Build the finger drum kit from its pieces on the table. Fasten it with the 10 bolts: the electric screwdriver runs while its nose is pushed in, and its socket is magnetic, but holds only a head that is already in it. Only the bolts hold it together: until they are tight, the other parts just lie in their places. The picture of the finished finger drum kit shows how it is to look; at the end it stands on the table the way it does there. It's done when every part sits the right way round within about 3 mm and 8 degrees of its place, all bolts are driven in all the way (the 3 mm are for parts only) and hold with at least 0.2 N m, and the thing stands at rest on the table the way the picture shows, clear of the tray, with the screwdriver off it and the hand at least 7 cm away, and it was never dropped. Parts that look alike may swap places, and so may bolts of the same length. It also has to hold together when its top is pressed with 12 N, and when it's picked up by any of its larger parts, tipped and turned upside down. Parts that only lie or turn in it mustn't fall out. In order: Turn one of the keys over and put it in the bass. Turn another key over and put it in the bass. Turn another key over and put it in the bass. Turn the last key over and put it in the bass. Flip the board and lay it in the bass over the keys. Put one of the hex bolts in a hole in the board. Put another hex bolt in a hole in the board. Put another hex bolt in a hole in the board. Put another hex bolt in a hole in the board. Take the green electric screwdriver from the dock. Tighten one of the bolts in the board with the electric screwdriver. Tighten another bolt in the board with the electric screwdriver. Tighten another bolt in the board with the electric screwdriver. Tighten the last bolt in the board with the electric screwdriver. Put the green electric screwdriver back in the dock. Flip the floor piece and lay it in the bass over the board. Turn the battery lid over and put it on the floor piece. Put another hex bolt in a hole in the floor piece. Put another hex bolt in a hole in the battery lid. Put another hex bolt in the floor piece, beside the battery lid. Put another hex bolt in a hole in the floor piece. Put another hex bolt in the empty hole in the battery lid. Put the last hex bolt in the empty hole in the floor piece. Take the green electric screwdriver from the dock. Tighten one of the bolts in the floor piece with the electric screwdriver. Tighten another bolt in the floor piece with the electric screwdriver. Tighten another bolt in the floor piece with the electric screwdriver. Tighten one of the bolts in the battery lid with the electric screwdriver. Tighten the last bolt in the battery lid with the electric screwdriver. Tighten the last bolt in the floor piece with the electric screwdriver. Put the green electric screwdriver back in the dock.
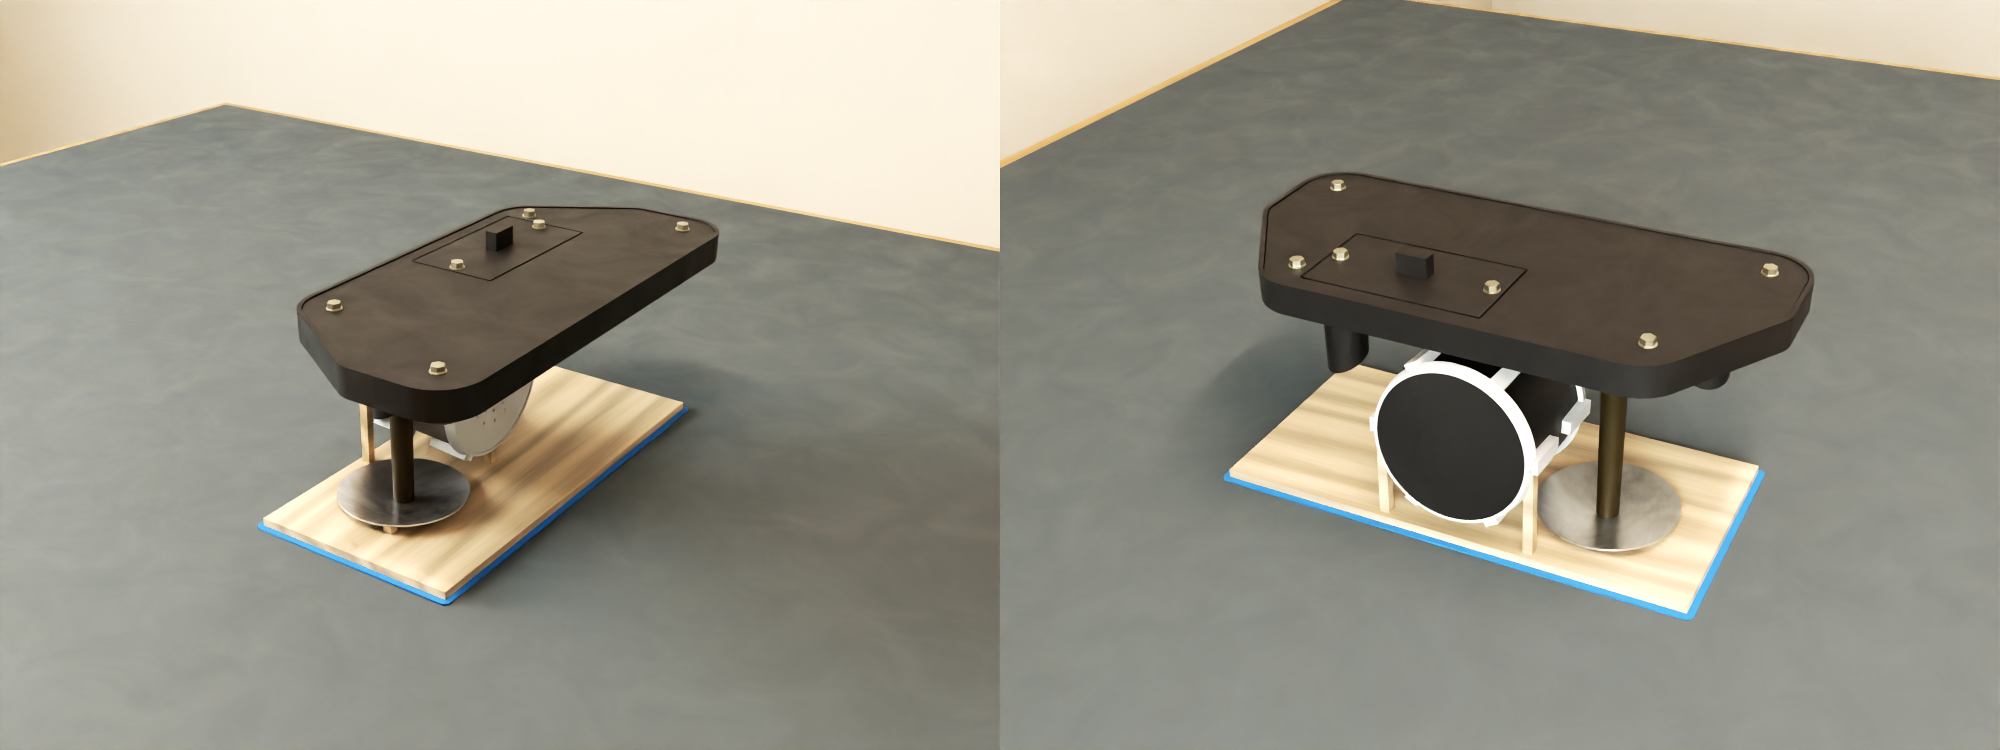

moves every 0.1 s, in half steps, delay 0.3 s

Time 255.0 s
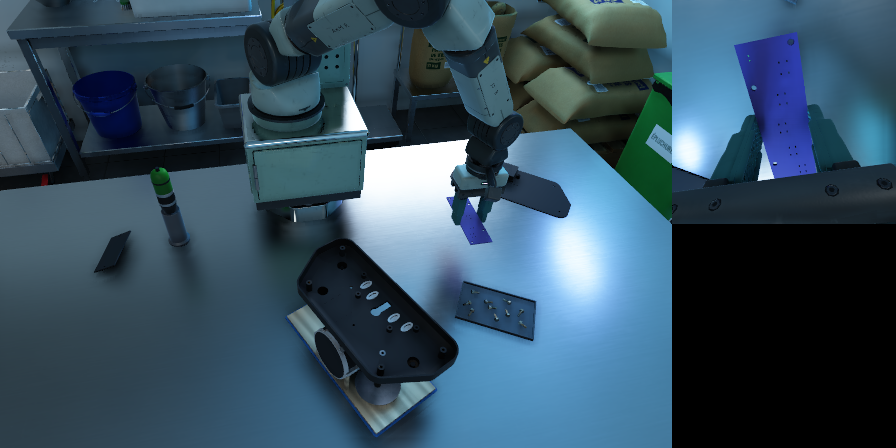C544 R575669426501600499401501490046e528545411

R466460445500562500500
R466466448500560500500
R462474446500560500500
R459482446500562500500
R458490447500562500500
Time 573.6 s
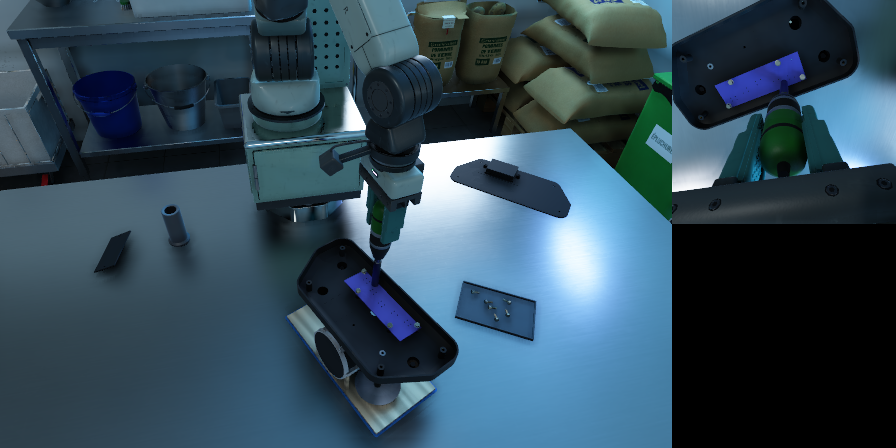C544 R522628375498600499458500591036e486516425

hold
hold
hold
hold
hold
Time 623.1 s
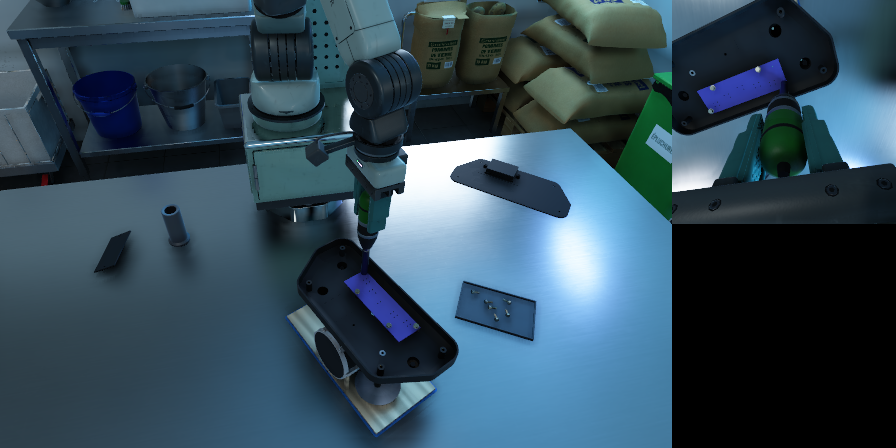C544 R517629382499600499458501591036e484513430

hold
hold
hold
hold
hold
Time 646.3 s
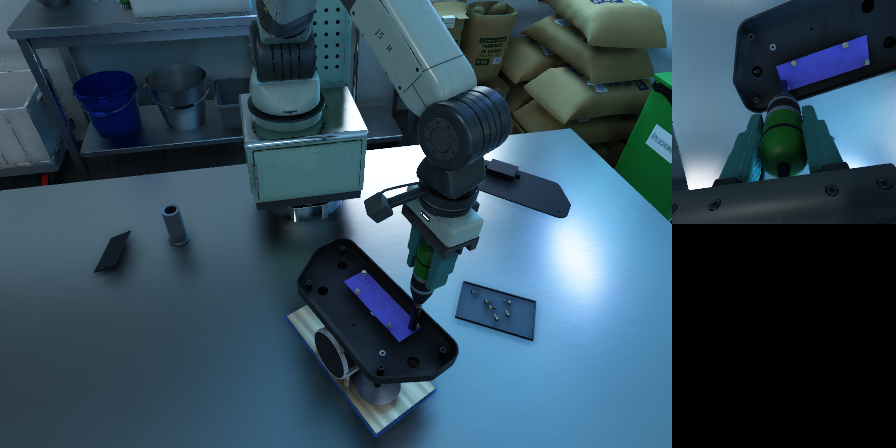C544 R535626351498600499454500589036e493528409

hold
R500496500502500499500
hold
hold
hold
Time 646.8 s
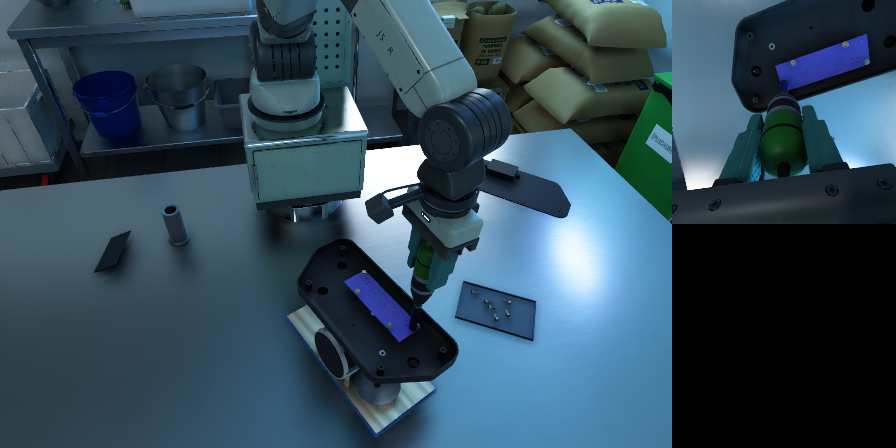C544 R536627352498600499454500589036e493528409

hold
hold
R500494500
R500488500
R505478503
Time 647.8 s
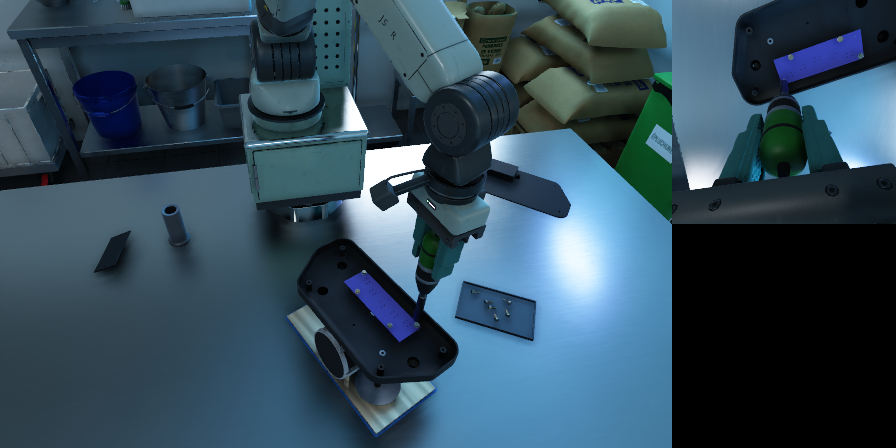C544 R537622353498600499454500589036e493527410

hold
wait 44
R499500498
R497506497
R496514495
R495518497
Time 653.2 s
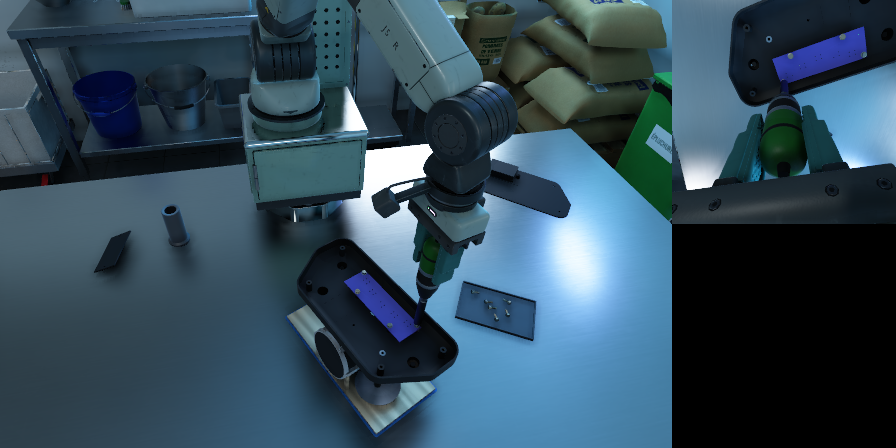C544 R538626353498600500454500589036e494528409

hold
hold
hold
R499500498
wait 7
R501498502
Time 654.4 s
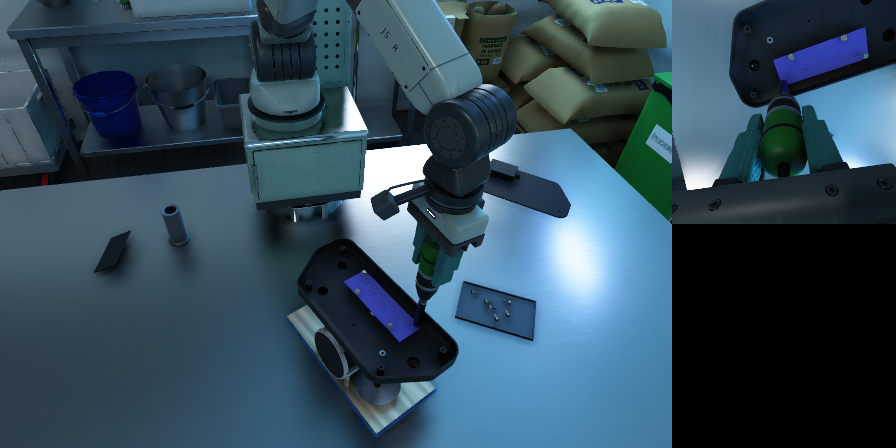C544 R537626353498600499454500589036e494528409

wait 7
R500500500
R500502500
hold
hold
hold
hold
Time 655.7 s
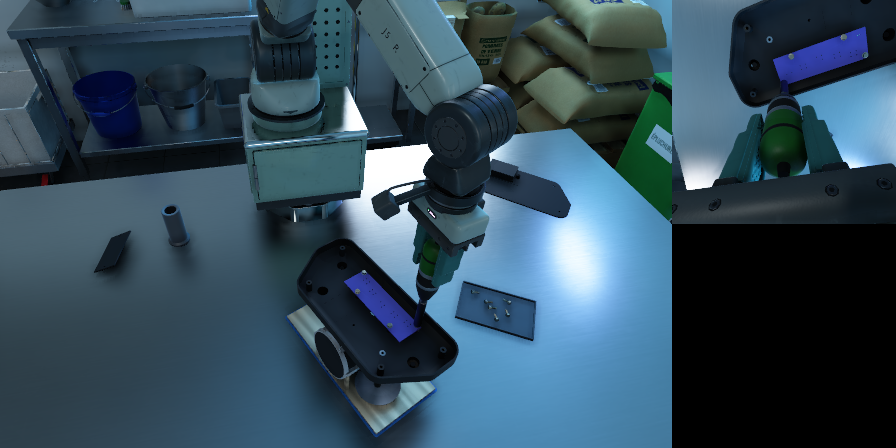C544 R538626353498600499454500589036e494528409

hold
hold
hold
hold
hold
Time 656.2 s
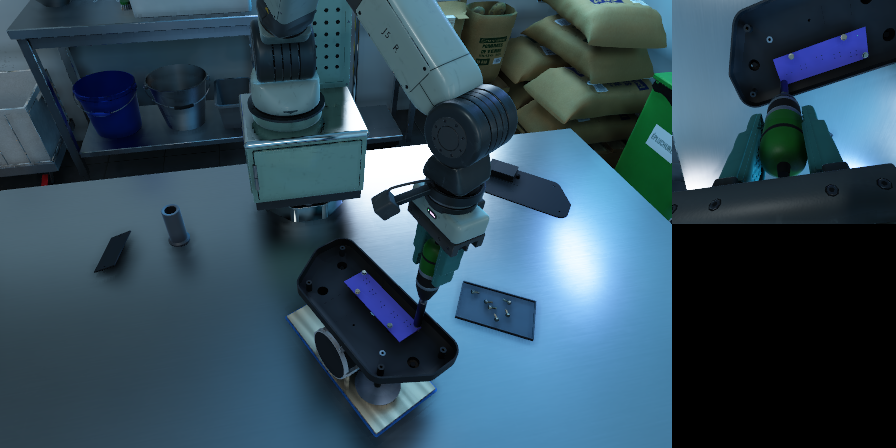C544 R538626353498600499454500589036e494528409

hold
R501502502
hold
R501500502500498500500
hold
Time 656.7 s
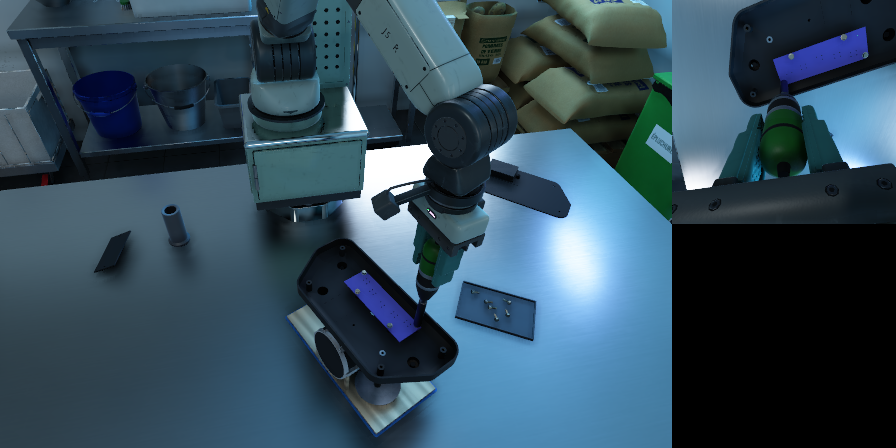C544 R538626353498600499454500589036e494528409

hold
hold
hold
hold
hold
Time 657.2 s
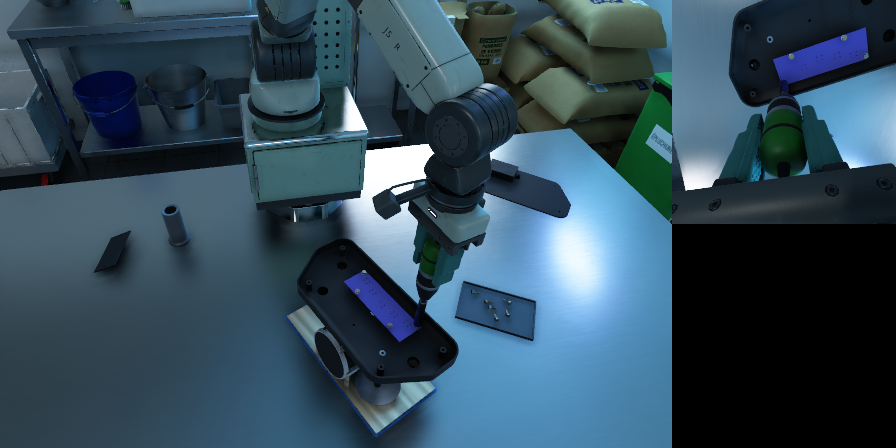C544 R538626353498600499453500588036e494528409

R503500500
hold
hold
hold
hold
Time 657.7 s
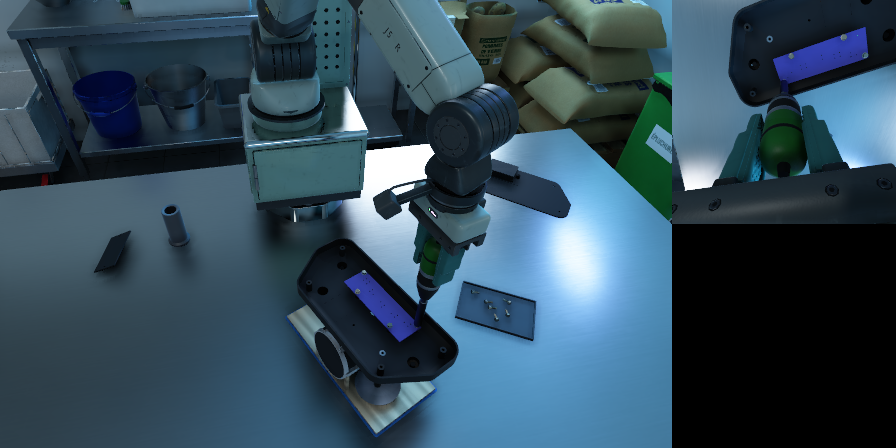C544 R538626353498600499453500588036e494528409

hold
hold
hold
hold
R500502500
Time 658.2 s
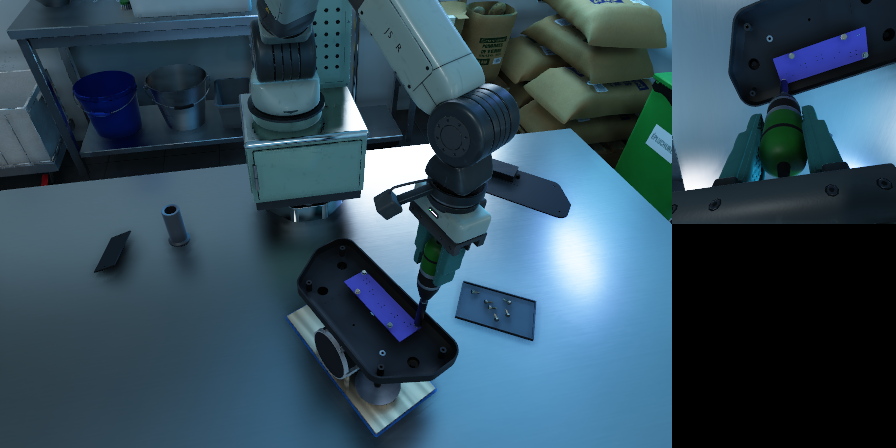C544 R538626353498600499453500588036e494528409

R500506500
R500510500
hold
R501508502
R501510502
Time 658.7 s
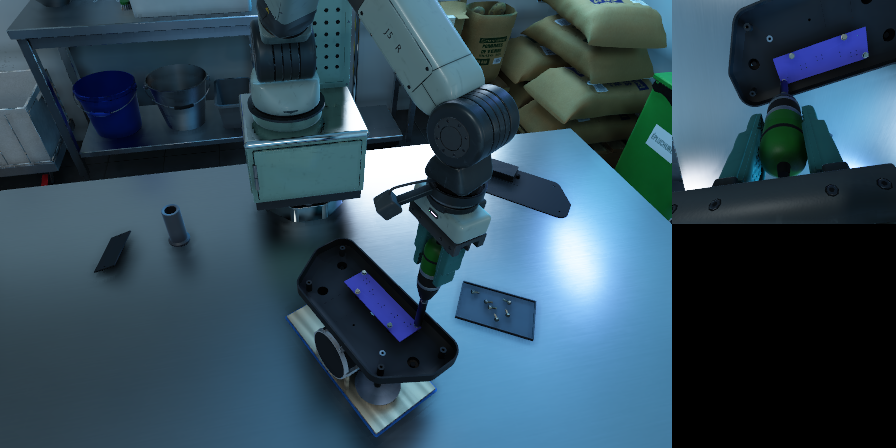C544 R538627353498600499453500588036e494528409

hold
R500508500
R500510500
R500510500
R500510500
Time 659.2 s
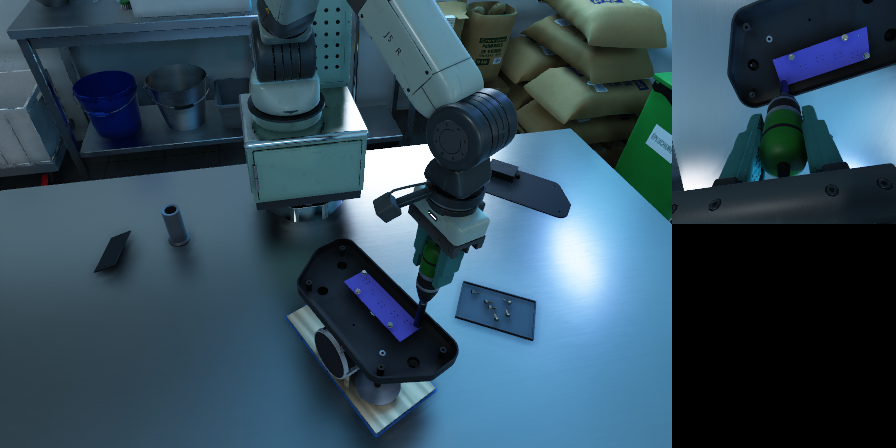C544 R538628354498600499453500588036e494528409

hold
R500510500
R501512502
hold
hold
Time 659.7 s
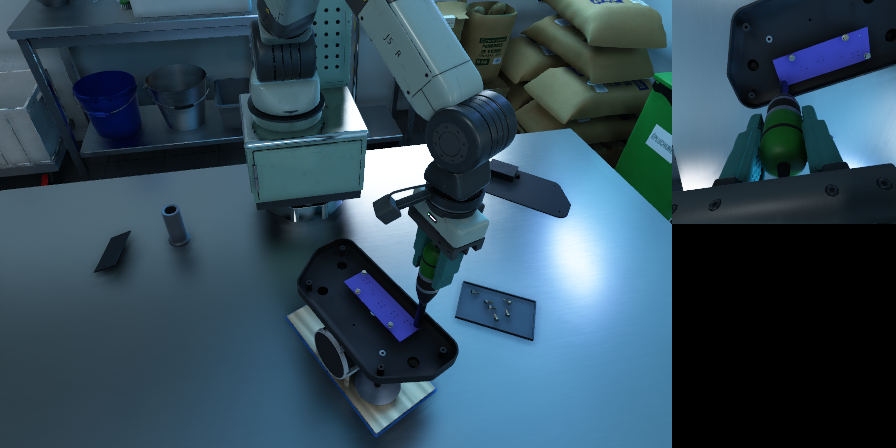C544 R538628354498600499453500588036e494529408

R500512500
hold
hold
hold
R500512500
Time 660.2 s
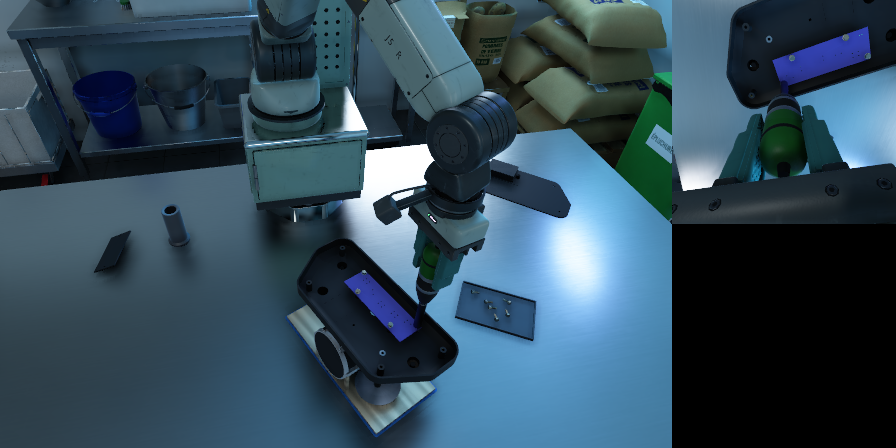C544 R538629354498600499453500588036e495529408

hold
R500512500
hold
R501512502
hold
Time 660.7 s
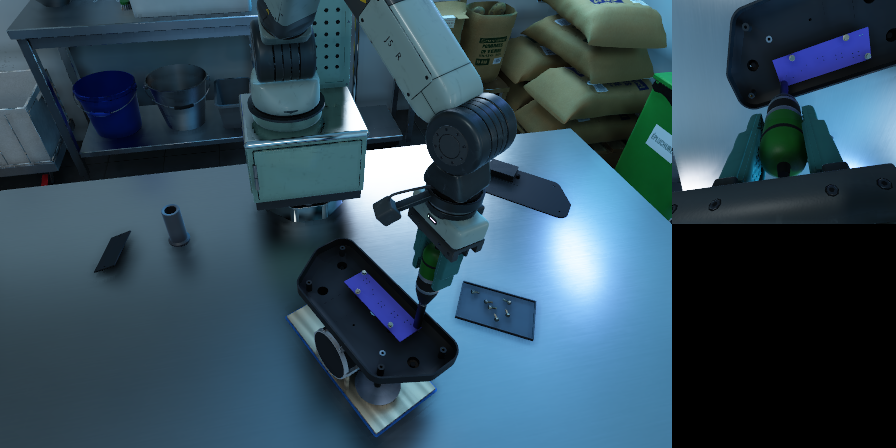C544 R538629353498600499453499588036e495529408

hold
R500512500
hold
hold
hold
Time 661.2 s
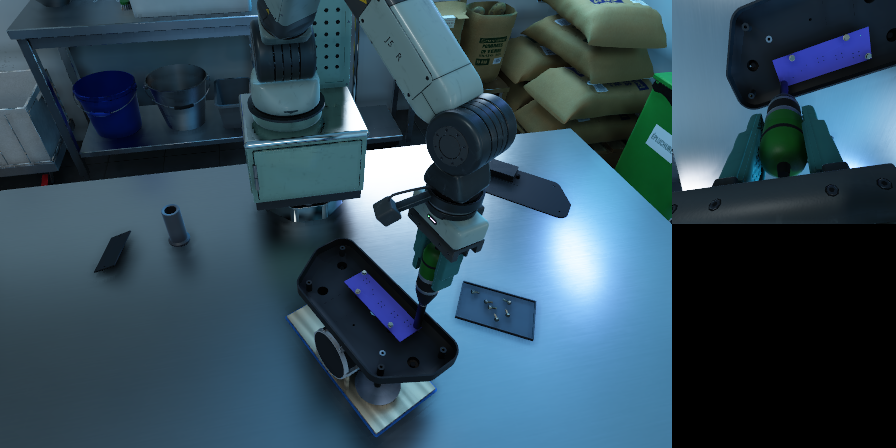C544 R538629354498600499453500588036e495529408

R501512502
hold
hold
hold
hold
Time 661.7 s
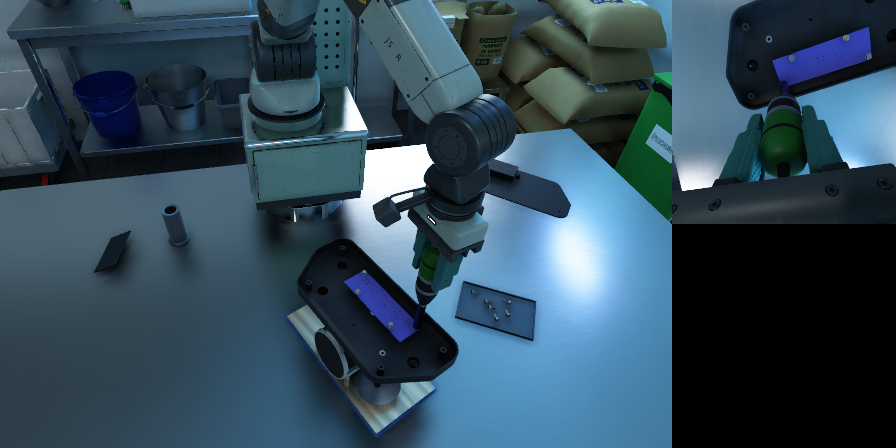C544 R538629354498600499453500588036e495529408

hold
hold
hold
hold
hold
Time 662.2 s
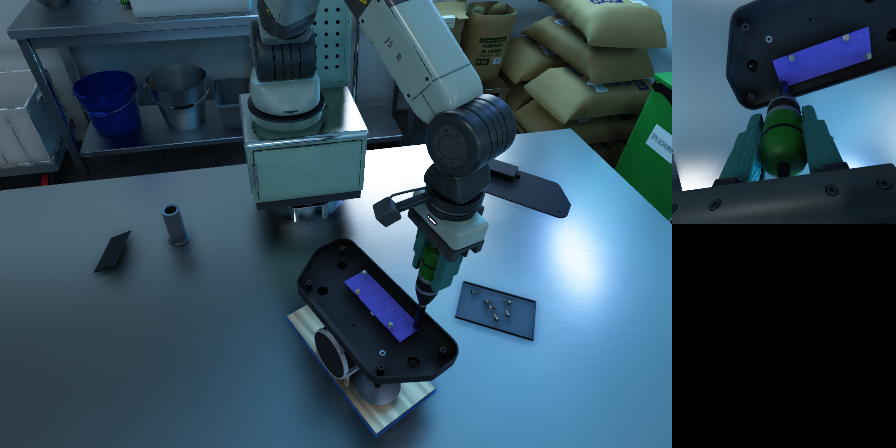C544 R538629354498600499453500588036e495529408

hold
hold
hold
hold
hold
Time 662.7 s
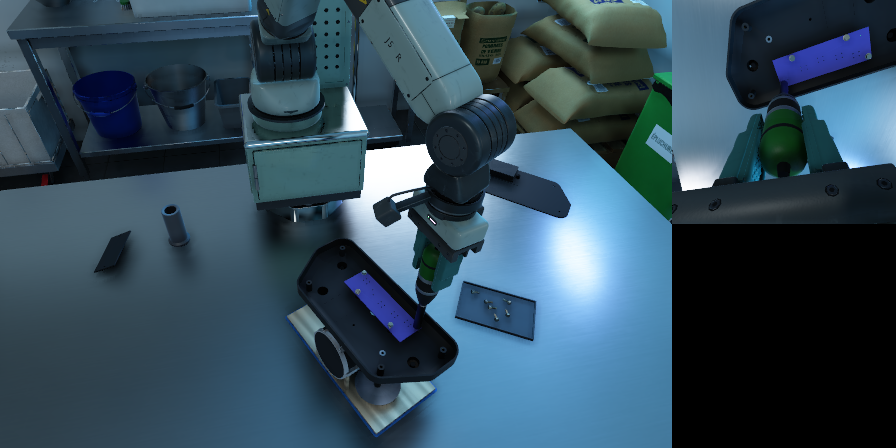C544 R538629354498600499453500588036e495529408

hold
hold
hold
hold
hold
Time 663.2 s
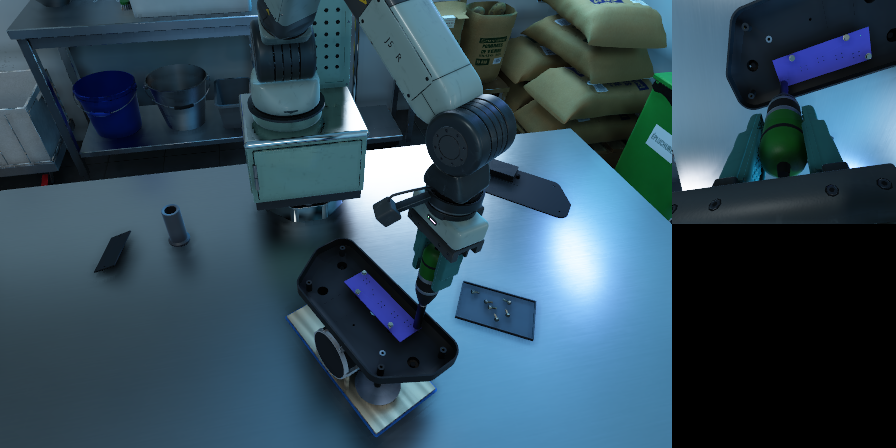C544 R538629354498600499453500588036e495529408

hold
hold
hold
hold
hold
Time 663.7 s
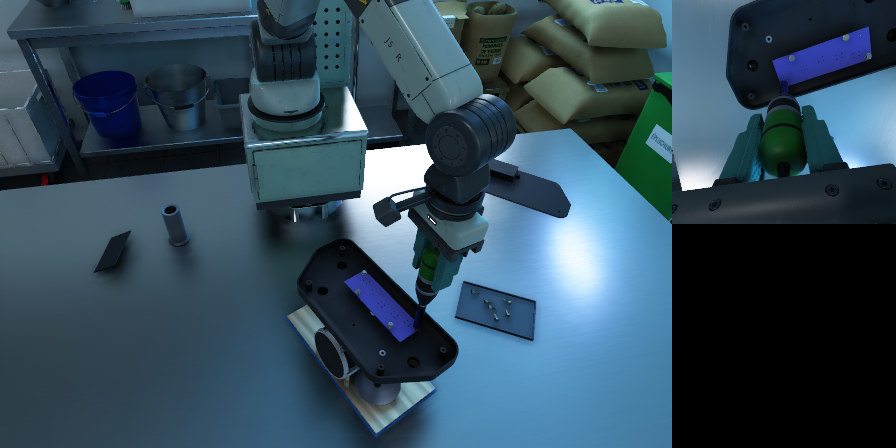C544 R538629354498600499453500588036e495529408

hold
hold
hold
hold
hold
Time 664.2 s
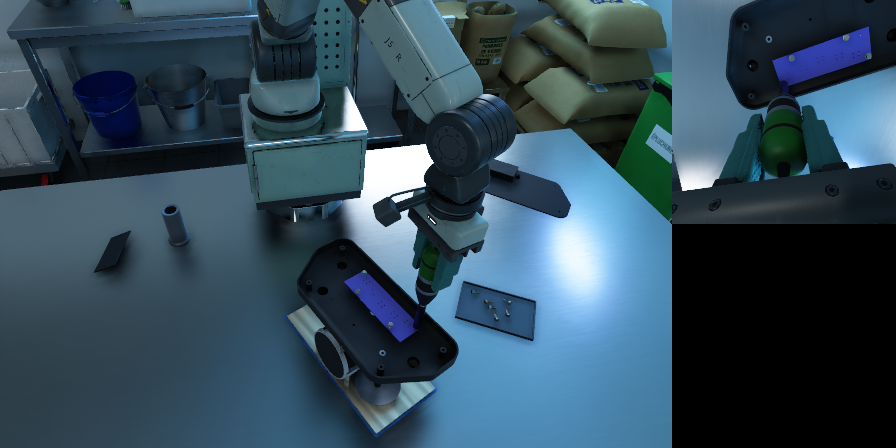C544 R538629354498600499453500588036e495529408

hold
hold
hold
hold
R500510500
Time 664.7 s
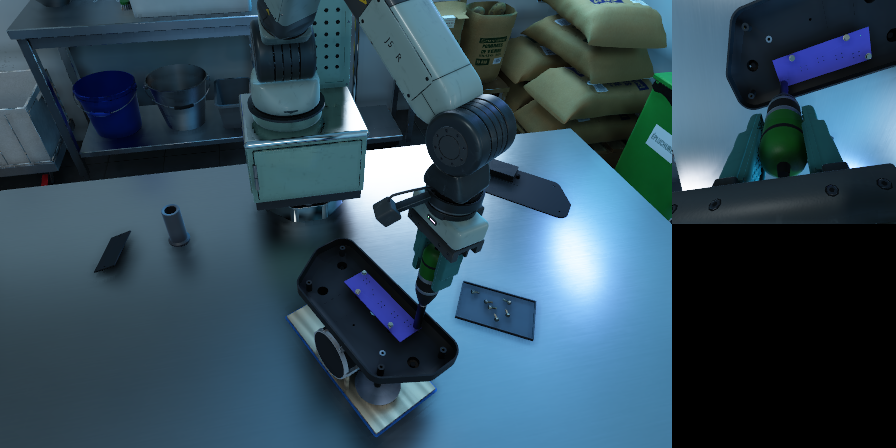C544 R538629354498600499453500588036e495529408

R500496500
R497476500
R474460501499508498500
R450454500500514500500
R452472502500512500500
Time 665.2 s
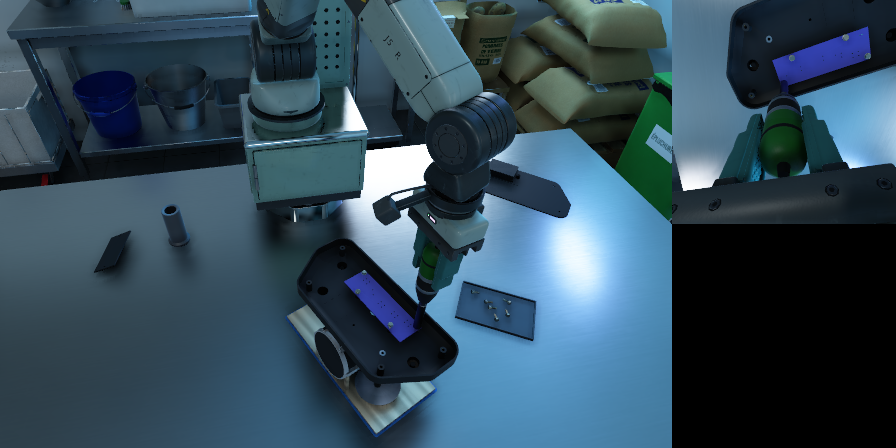C544 R538629353498600499453500588036e494529408

R467494502500508500500
R484502500
hold
R500498500
hold
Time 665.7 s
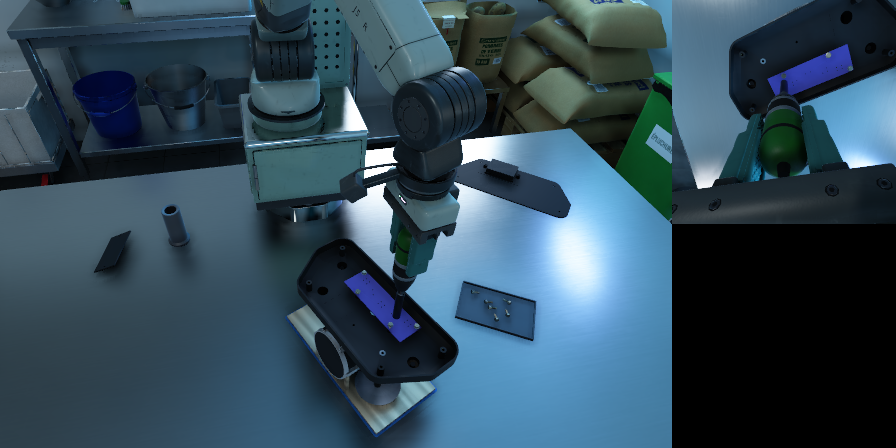C544 R528622354498600499461500592036e489524413

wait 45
R499502498
R499510498
R496514498
R496516498
R496510498
hold
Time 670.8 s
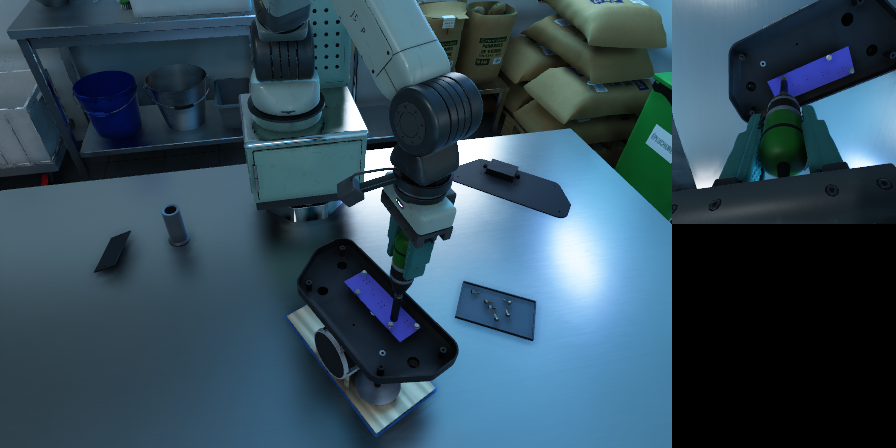C544 R528624354498600499461500592036e489524413

R500500500
hold
hold
hold
hold
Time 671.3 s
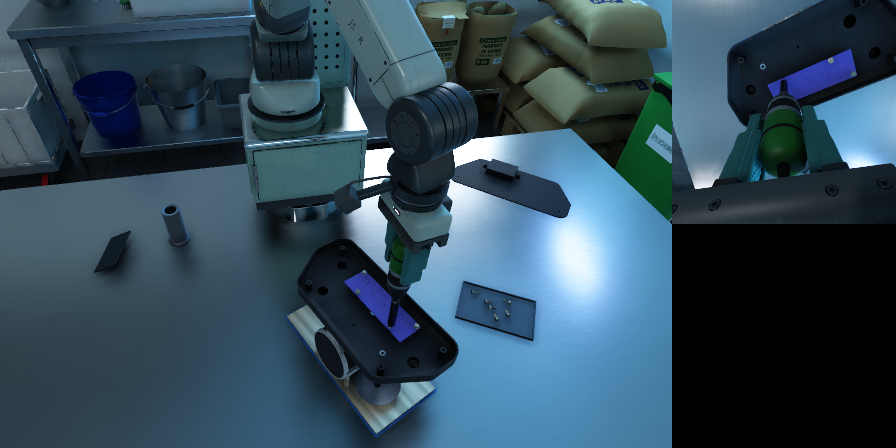C544 R527626353498600499461500592036e489525412

R498496501
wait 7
R500500500
R500502500
R500504500
R498504501
hold
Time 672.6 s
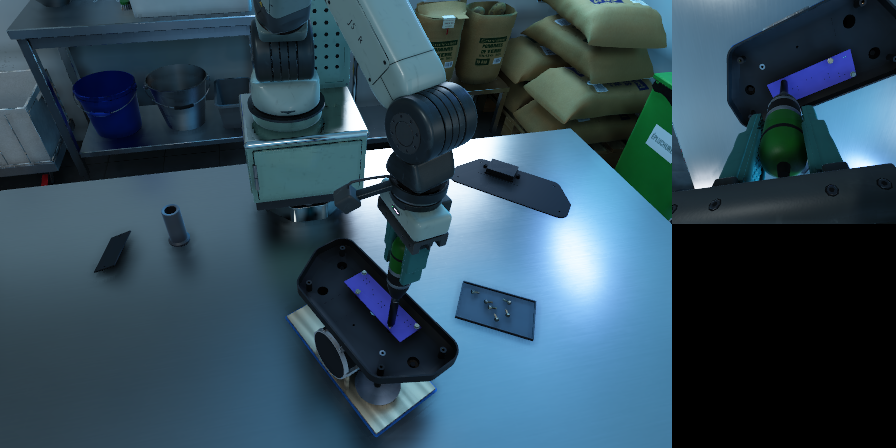C544 R527626353498600499461500592036e489525412

hold
R499500498
hold
hold
hold
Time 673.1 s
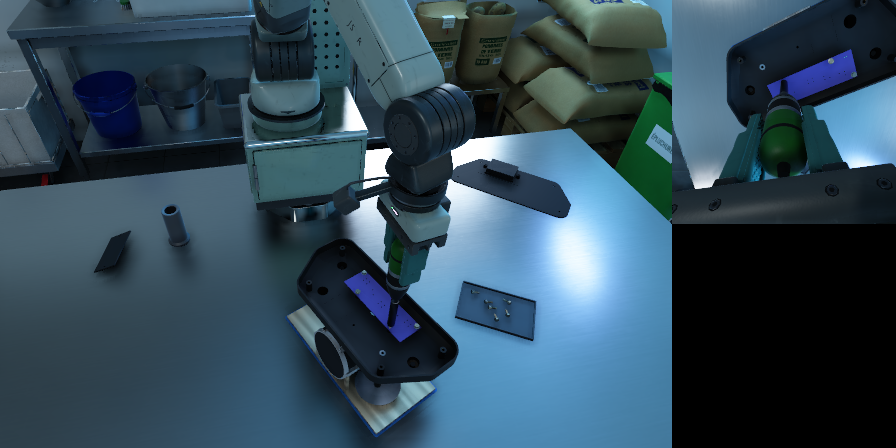C544 R527626354499600499461501592036e489525412

hold
hold
hold
R500502500
R500504500
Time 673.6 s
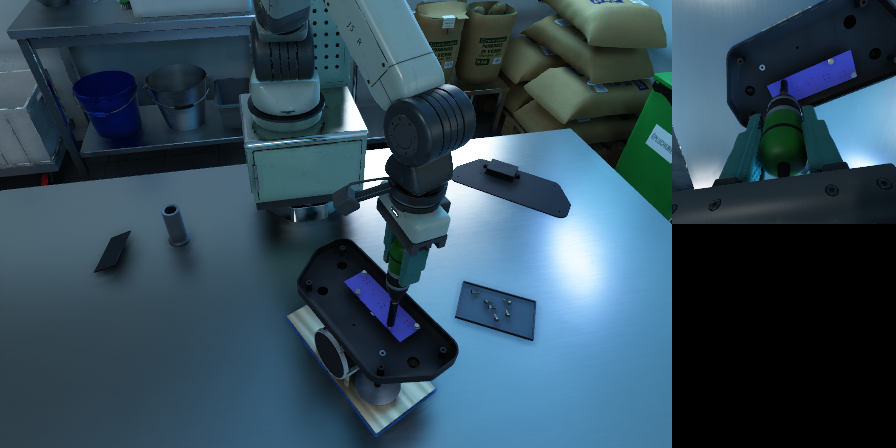C544 R527626353498600499461500592036e489525411

R500508500
R500510500
R500510500
hold
R500508500
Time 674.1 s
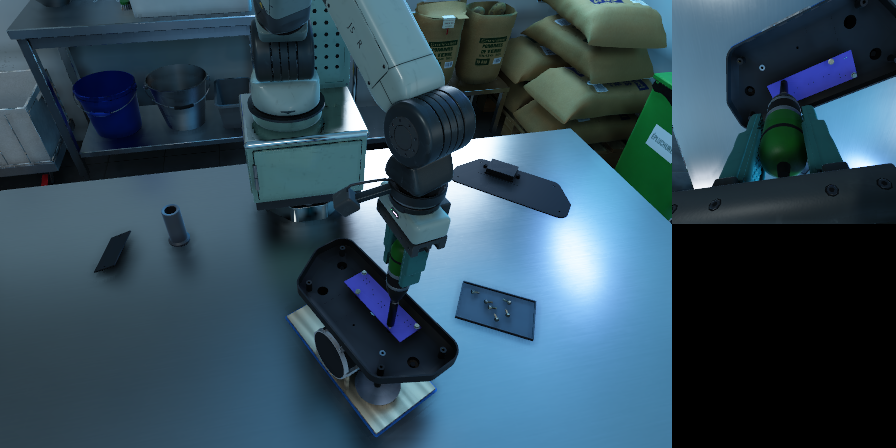C544 R527627353498600499461500592036e489525411

R500510500
hold
R500508500
R500508500
R500510500
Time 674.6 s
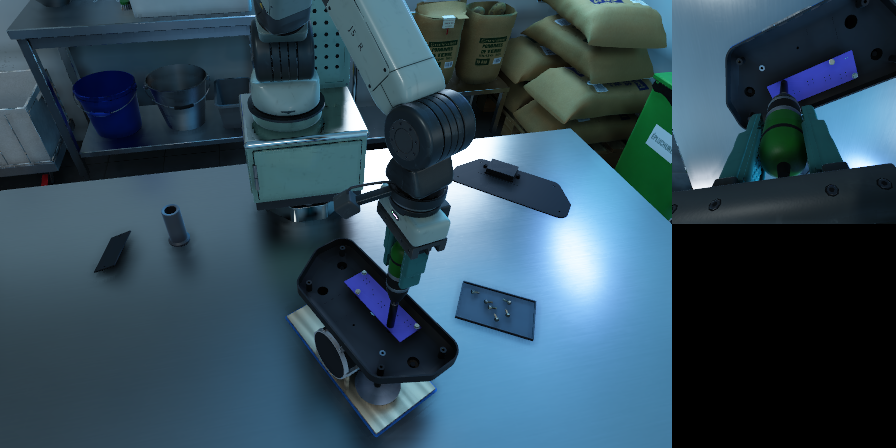C544 R527628353498600499461500592036e489526411

hold
R500510500
hold
R498510501
hold
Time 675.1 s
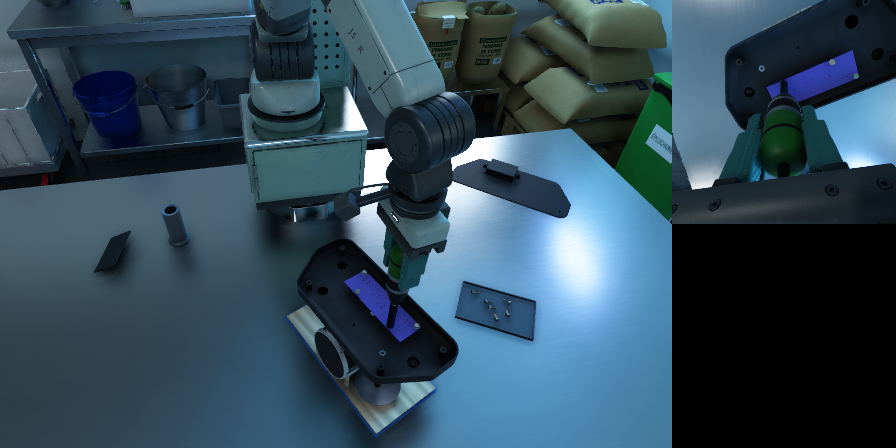C544 R527628353498600499461500592036e489526410

R499510498
R500512500
hold
hold
hold
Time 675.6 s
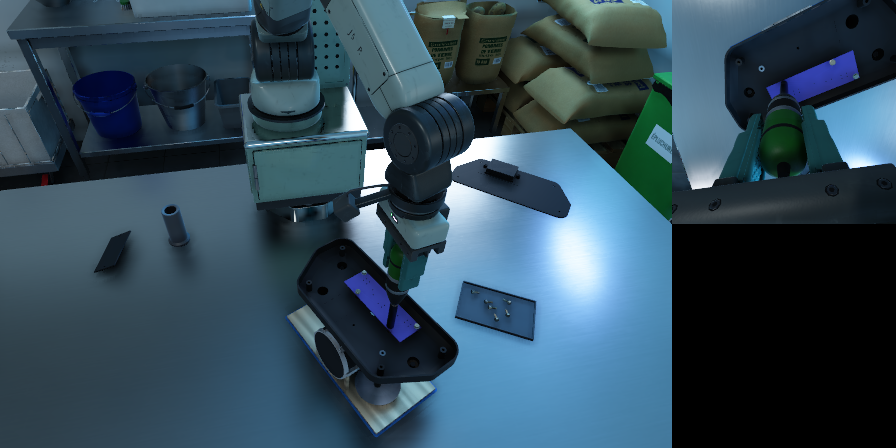C544 R527629353498600500461500592036e489526410

hold
hold
R499512498
hold
hold
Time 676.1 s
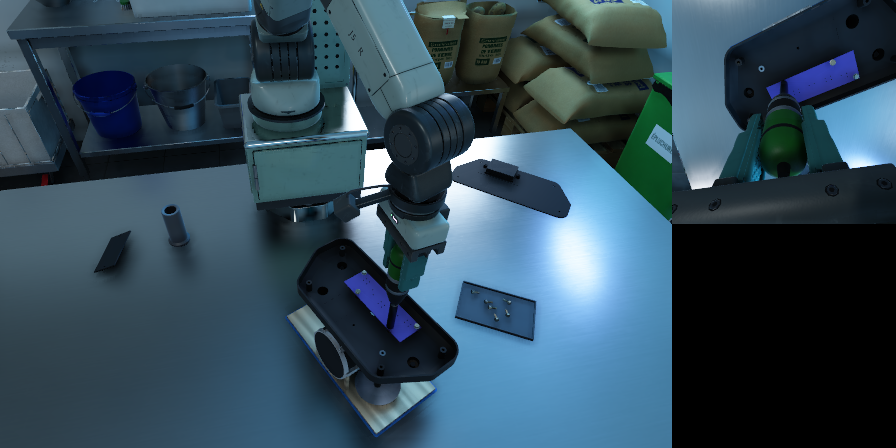C544 R527629353498600499461500592036e489526410

hold
hold
hold
R498512501
hold
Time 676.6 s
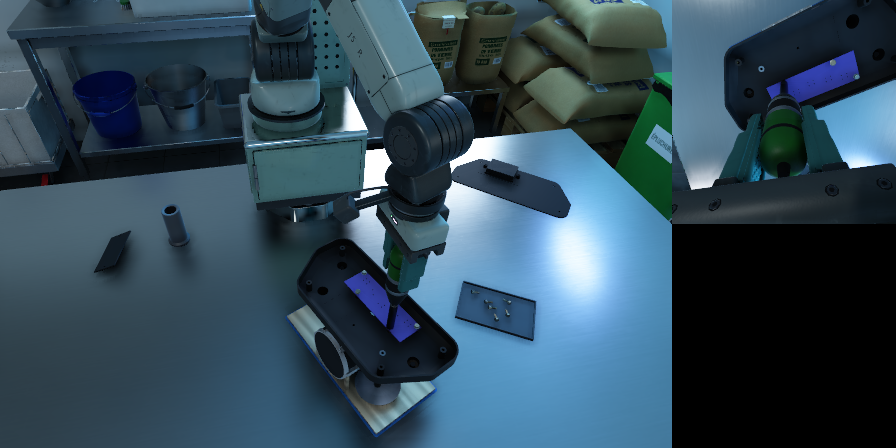C544 R527629353498600500461500592036e489526410

R500512500
hold
hold
hold
hold
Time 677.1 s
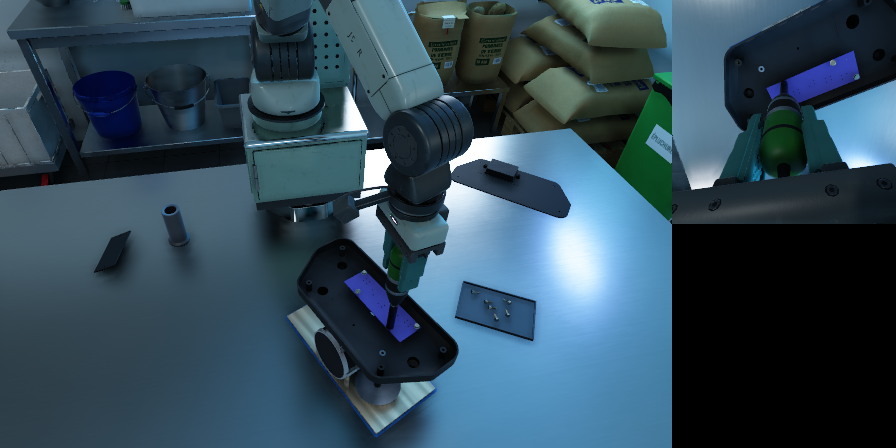C544 R527629353498600500461500592035e489526410

hold
hold
hold
hold
hold
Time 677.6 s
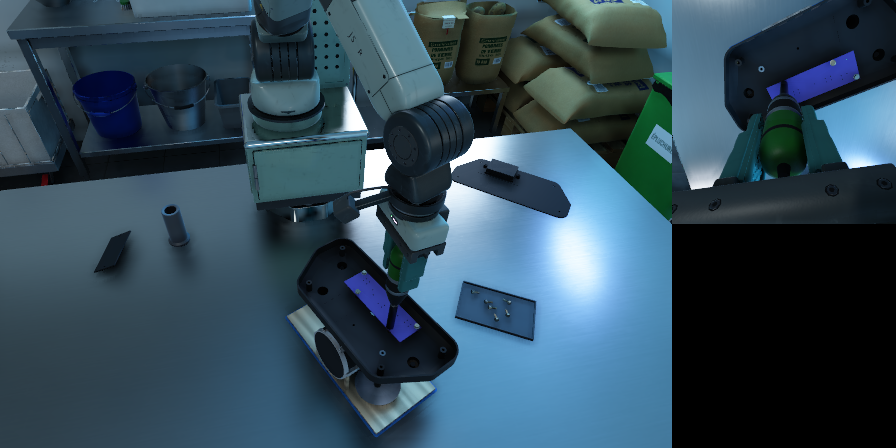C544 R527629353498600500461500592035e489526410

hold
hold
hold
hold
hold
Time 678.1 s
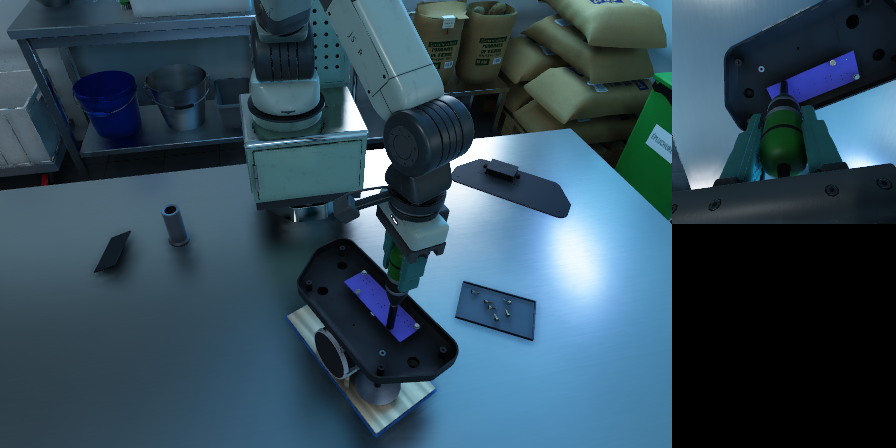C544 R527629353498600500461500592035e489526410

hold
hold
hold
hold
hold
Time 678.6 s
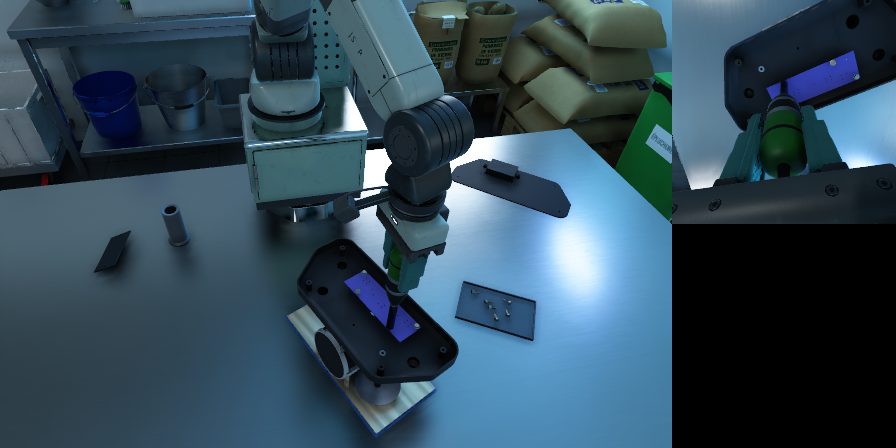C544 R527629353498600500461500592035e489526410

hold
hold
hold
hold
hold
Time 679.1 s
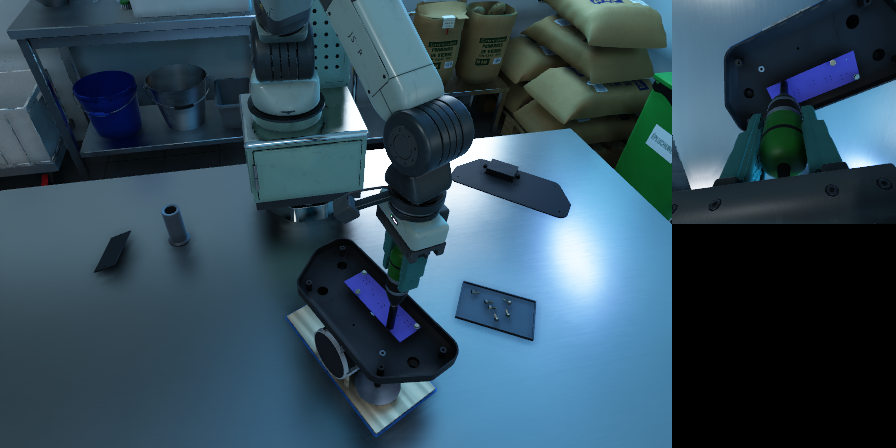C544 R527629353498600500461500592035e489526410

hold
hold
hold
hold
hold
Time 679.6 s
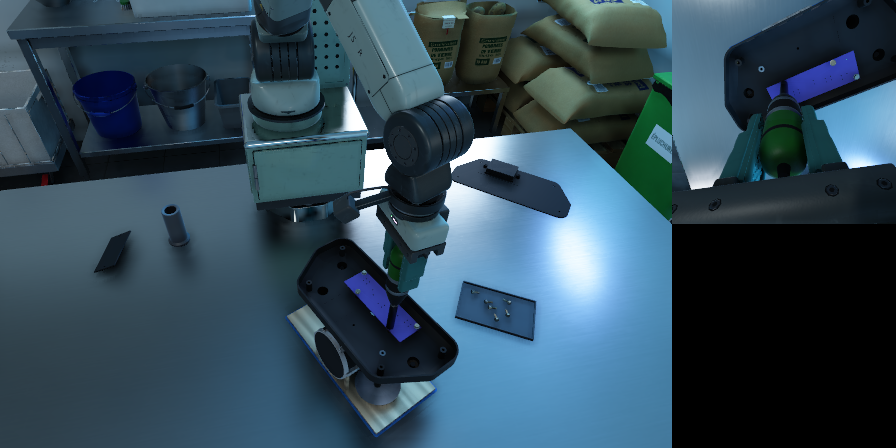C544 R527629353498600500461500592035e489526410

hold
hold
hold
hold
R500502500
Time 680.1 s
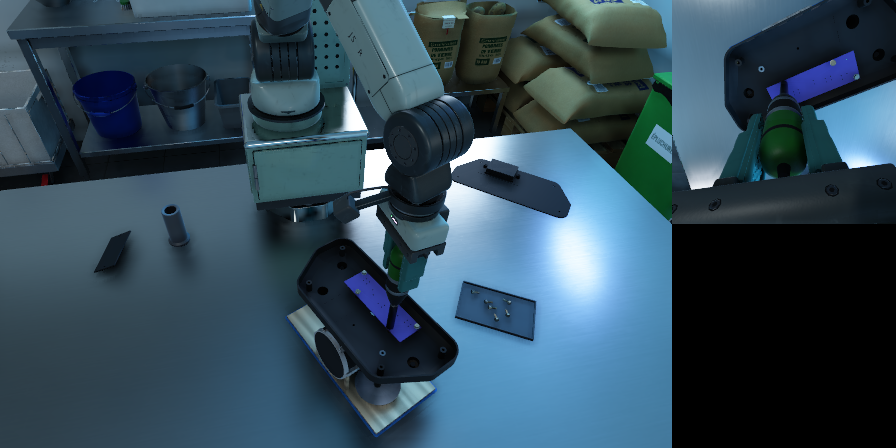C544 R527629353498600500461500592035e489526410

R500482500
R490466516500502500500
R474460543500504500500
R459462563500506500500
R455474570500506500500
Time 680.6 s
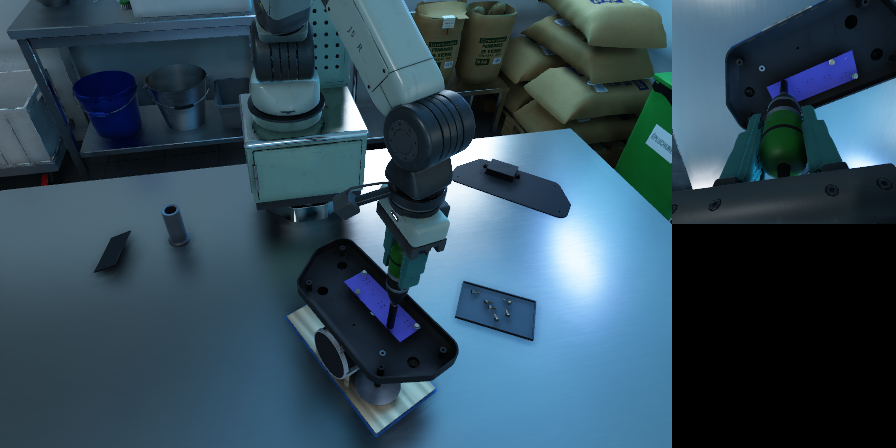C544 R527627353498600499461500592035e489526411

R461488559500504500500
R476502539
R490506519501502502500
R497502505
hold
